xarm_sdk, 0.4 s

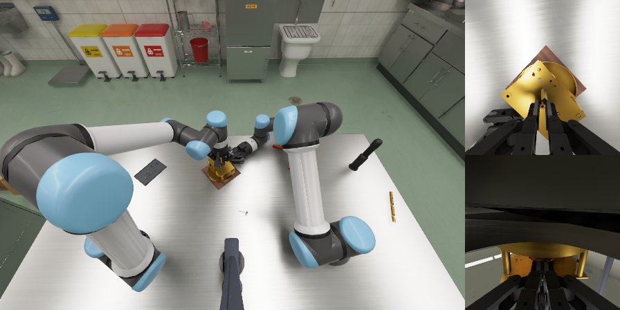R 461 18 69, -63 77 3, -77 -63 -5, 1. L 427 47 112, 0 -1 -100, 11 99 -1, 9. Camera -86 -1 856, 60 -1 -80, -2 -100 0
right.set_servo_cartesian([461.1, 18.3, 69.5, -57.0, 86.9, 72.2])
right.set_gripper_position(12)
left.set_servo_cartesian([426.7, 47.1, 112.4, -179.5, 0.2, 173.6])
left.set_gripper_position(90)

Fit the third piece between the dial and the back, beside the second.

right.set_servo_cartesian([460.1, 19.4, 68.8, -86.2, 87.2, 43.0])
right.set_gripper_position(0)
left.set_servo_cartesian([426.7, 47.2, 111.5, -179.6, 0.2, 173.6])
left.set_gripper_position(2)
